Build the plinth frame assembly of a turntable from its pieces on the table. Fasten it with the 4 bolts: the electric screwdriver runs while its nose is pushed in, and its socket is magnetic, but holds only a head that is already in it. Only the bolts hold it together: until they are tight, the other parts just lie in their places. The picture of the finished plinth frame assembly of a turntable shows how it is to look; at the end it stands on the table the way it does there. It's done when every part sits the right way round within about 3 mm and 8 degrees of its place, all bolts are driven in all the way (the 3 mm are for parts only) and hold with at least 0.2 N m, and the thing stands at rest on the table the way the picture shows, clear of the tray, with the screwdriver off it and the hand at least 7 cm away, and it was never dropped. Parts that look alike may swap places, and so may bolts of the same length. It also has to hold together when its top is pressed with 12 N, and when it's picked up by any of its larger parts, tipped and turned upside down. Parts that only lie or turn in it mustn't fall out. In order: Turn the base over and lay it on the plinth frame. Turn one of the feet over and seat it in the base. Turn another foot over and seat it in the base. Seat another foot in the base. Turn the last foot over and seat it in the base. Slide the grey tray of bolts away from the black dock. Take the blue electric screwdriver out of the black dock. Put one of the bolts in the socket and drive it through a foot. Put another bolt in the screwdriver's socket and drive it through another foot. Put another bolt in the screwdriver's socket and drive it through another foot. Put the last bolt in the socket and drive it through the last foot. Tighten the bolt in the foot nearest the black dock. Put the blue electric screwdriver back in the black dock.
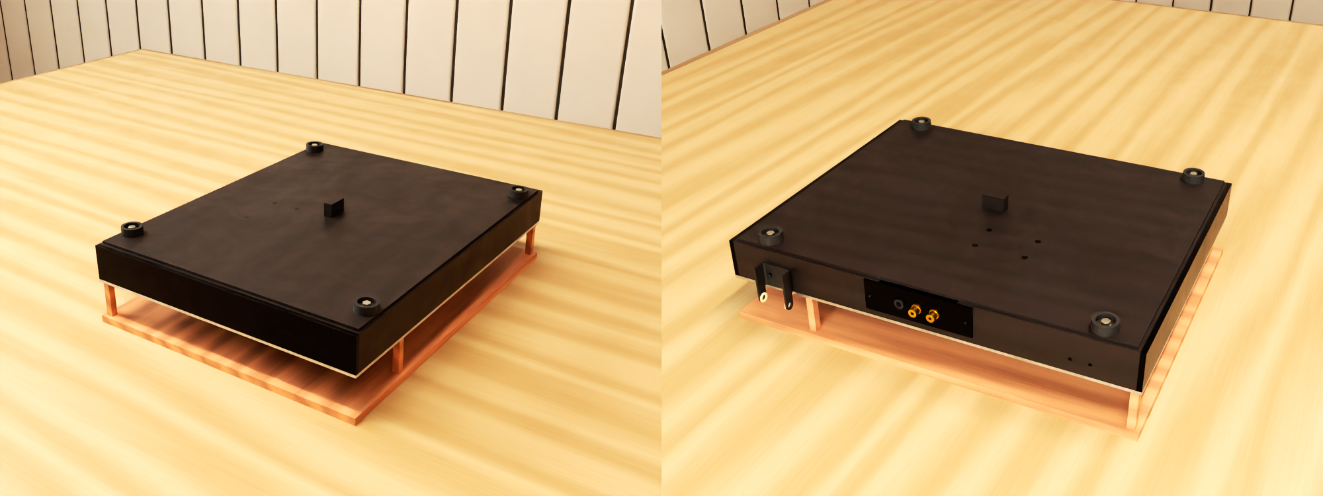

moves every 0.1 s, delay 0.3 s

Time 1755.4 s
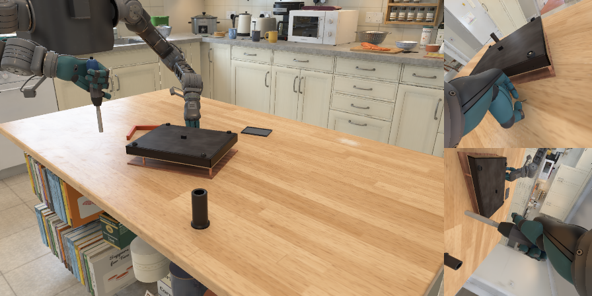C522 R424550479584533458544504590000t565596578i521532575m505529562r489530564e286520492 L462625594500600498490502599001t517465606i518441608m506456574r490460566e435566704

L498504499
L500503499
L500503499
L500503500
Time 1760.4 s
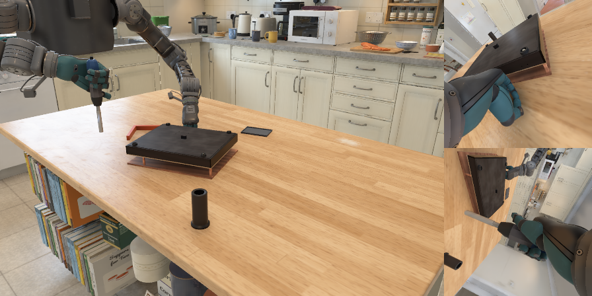C522 R424550479584533458544504590000t565596578i521532575m505529562r489530564e286521492 L460629594500600498490502599000t518459605i519446606m506456567r490458560e437564704

L500493500t500495498i501505498m500499498r500499498
Li501506497m500499498r500499498
Lm500499498r500499498
Lt501494497m500500498
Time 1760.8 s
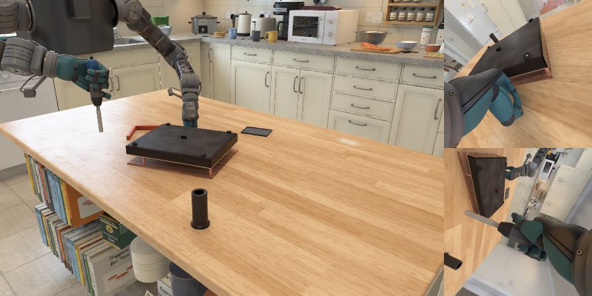C522 R424550479584533458544504590000t565596578i521532575m505529562r489530564e286520492 L461625594500600498490502599000t518459605i519446607m506456566r490458559e438562705

Lr500500499
hold
Lr500500499
hold
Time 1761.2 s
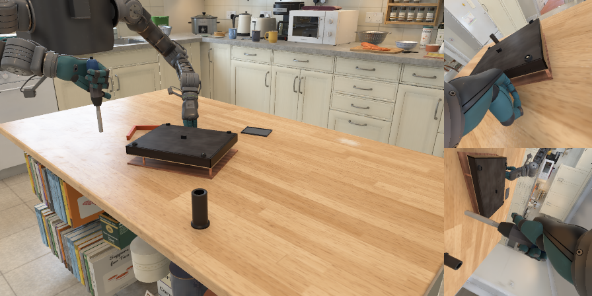C522 R424550479584533458544504590000t565596578i521532575m505529562r489530564e286520492 L460624594500600498490502599000t518459605i519447607m506455564r490457557e438562705

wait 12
Li501506496
hold
hold
hold
hold
hold
hold
Lt501495498
hold
hold
hold
hold
